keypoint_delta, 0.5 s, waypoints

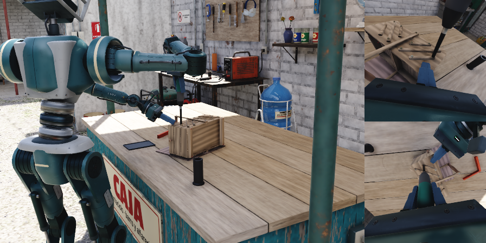R -18 274 1720, 13 99 9, -57 0 82, 32. L -61 431 1747, 86 47 -19, -22 1 -98, 0. Base. Camera 599, -1 24 97, 100 3 0

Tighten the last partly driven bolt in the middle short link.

R500509500483499526519499473 L501501500499500500499500500 B500500500
